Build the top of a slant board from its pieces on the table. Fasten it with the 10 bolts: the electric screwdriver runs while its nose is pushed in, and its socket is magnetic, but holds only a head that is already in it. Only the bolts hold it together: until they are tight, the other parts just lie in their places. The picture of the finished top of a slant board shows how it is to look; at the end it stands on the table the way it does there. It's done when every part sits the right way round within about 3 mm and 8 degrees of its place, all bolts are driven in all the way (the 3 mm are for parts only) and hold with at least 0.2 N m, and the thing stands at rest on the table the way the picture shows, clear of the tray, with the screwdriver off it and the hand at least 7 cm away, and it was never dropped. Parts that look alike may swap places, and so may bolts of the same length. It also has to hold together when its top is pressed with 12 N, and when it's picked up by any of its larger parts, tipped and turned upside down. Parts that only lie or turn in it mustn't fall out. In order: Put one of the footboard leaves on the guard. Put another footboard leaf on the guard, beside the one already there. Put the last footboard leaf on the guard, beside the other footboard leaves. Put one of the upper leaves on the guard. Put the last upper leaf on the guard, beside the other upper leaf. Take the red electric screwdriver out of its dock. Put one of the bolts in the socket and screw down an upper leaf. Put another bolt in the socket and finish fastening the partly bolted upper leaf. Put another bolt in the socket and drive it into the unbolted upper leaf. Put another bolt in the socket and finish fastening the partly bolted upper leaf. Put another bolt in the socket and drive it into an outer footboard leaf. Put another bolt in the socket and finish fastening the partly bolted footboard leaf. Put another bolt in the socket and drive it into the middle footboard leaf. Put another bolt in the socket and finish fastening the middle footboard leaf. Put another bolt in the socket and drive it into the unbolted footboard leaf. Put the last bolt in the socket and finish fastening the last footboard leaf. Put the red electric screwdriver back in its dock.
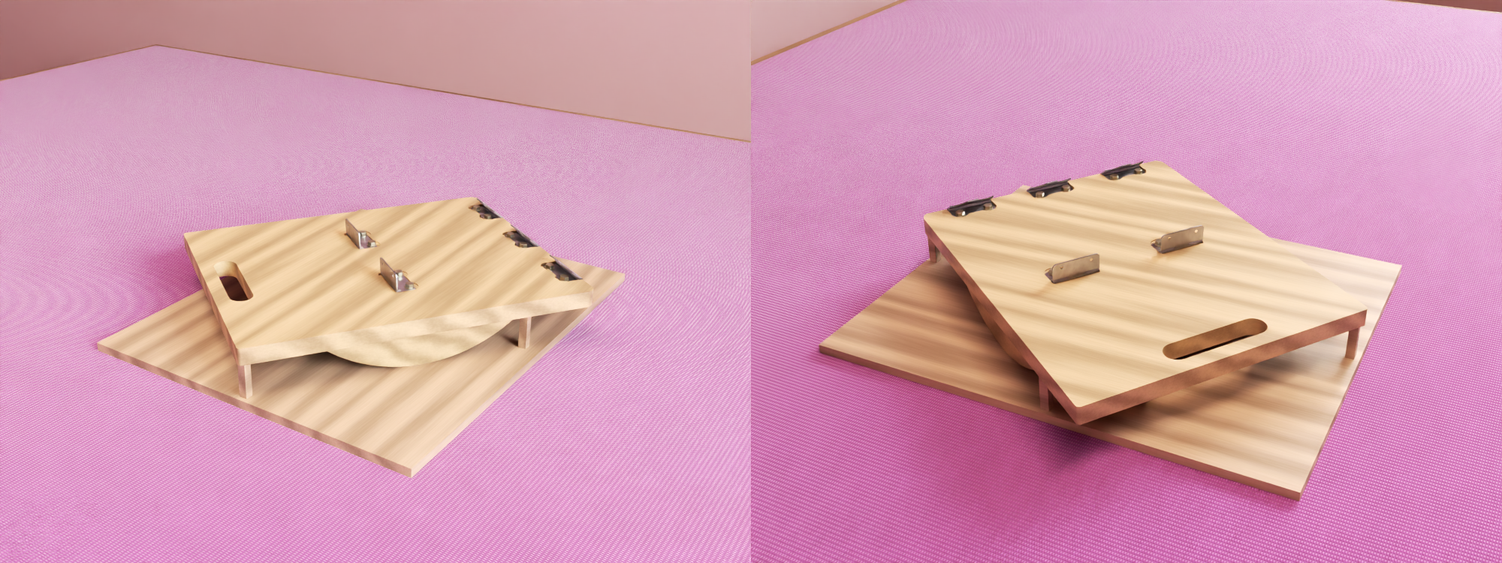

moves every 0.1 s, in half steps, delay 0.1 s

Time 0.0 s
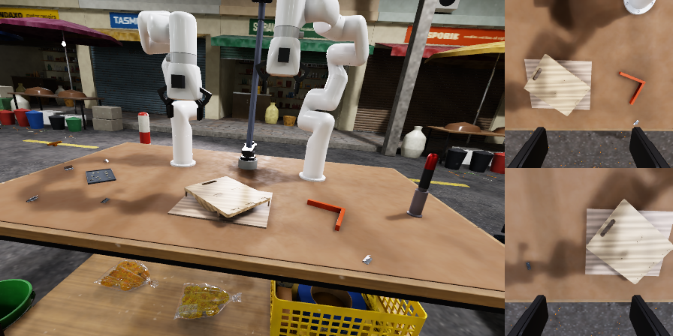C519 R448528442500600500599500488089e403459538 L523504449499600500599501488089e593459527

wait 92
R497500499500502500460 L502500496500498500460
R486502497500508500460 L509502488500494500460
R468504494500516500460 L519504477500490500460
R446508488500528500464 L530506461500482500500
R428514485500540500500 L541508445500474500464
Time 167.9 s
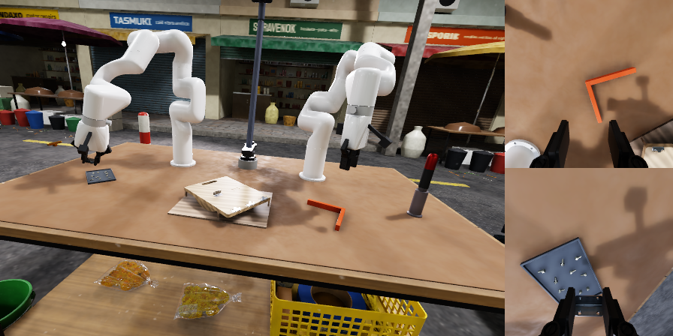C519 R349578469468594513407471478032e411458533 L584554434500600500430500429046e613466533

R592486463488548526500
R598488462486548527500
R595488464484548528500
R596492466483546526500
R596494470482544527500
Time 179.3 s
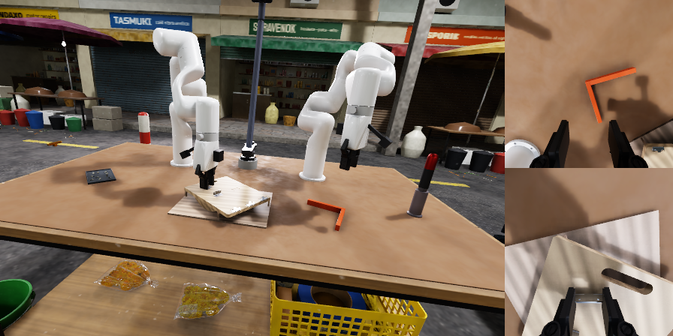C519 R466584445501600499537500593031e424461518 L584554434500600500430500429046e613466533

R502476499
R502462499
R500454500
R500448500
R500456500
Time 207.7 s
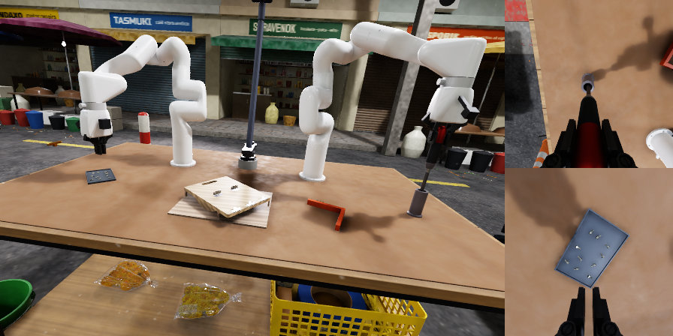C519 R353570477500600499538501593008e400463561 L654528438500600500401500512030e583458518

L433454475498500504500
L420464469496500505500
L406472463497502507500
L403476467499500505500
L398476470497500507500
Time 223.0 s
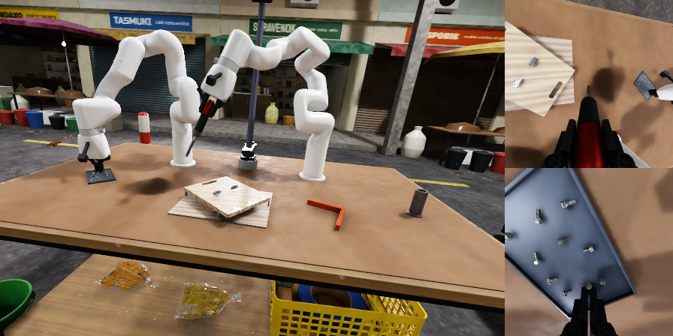C519 R341595490499599514401500489002e400461526 L461523465461591482408464518030e562466548

L500492500
L501478502e512494493
L503458505e527484479
L507450503e539478467
L507450500e545476454
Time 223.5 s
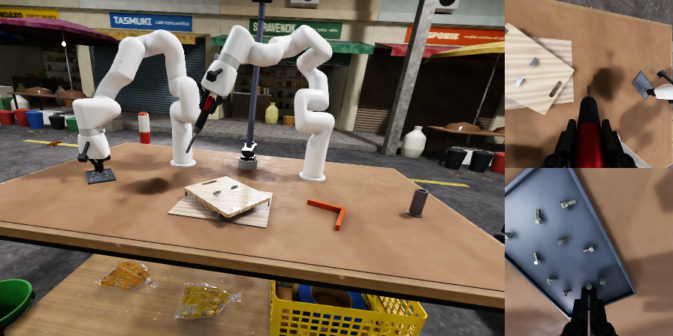C519 R341595490499599514401500489002e400461526 L461519466461590482408464518030e565464546

L507460496e546476444
L504476491e541480440
L500496488501500502500e531484439
L494514487501498502500e523488442
L490532487e512492446
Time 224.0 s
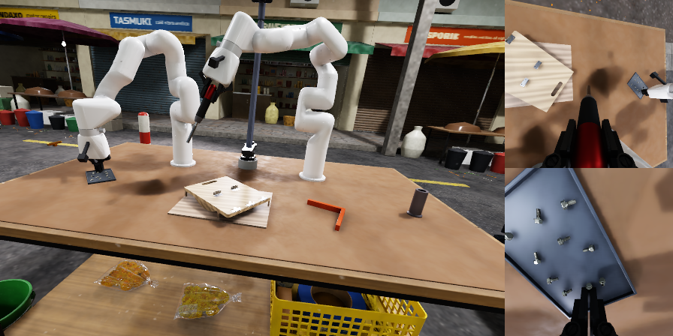C519 R341595490499599514401500489002e400461526 L462510464461590482408464517030e576459532

L485544490e503496451
L482552494e496498458
L481556500
L482552501499502503500e489500474
L486544504
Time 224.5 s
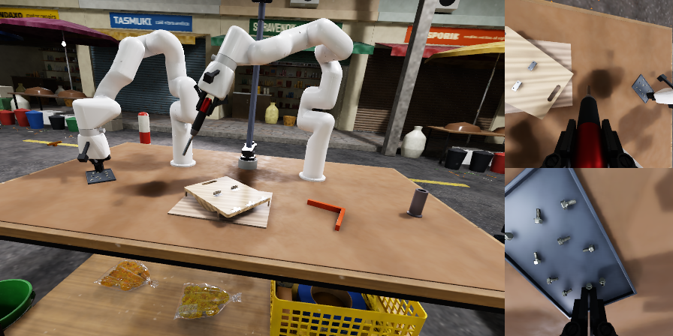C519 R341595490499599514401500489002e400461526 L459523462461590482408464516030e576458520

L490532503500502500500
L495518503
L498506501
hold
hold
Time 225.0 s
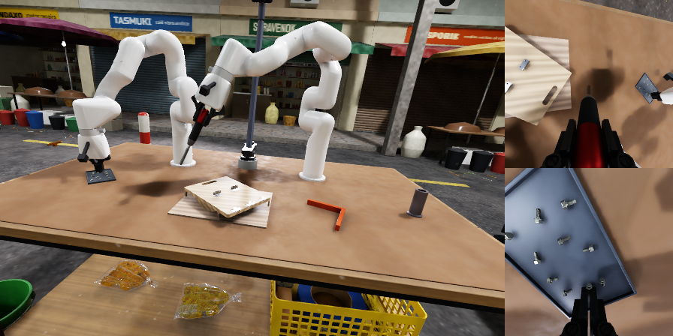C519 R341595490499599514401500489002e400461526 L456531462461590483409464518030e574458517

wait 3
R500498500
R502492499
R505480497499496498500
R518468491501488495500 L500500500
R536462486503478489500
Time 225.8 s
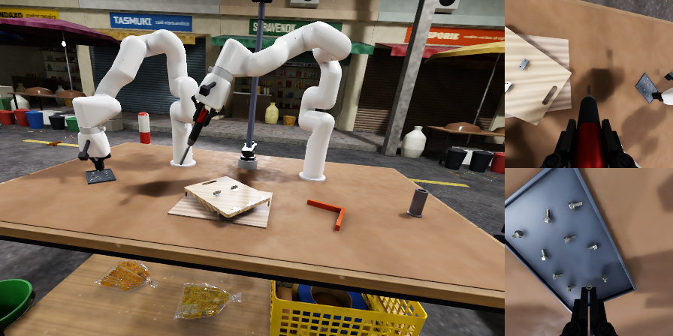C519 R342592490500599514401502487002e402460528 L456531462461590483409464518030e574458517

R557462475503466482500 L500502500
R574464467502456476500 L500502500
R587468462500450472500
R590472460499446471500 L500500500
R598476457498444469500 L500500500
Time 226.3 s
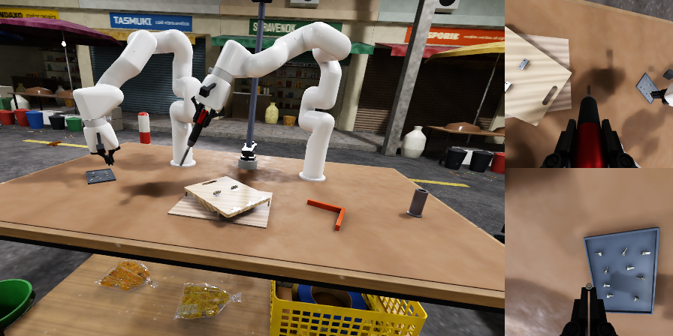C519 R360583482513598517415520452002e410458533 L456532462461590483409464518030e573458517

R596478458497446467500 L500502500
R598480457493446465500 L500502500498500501500
R597484456491448466500
R596490458488448465500 L501500502
R600492456486448464500 L501500502
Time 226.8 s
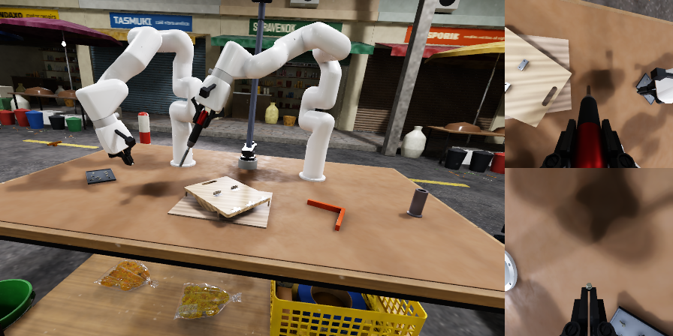C519 R386577470531592522458534416002e412458532 L456532462461590482409464518030e573458517

R596498458484450465500 L500502500
R596500458481450465500 L500502500
R594502462480452463500 L500502500
R596504461478454464500 L500502500
R594508462478456464500e482512459
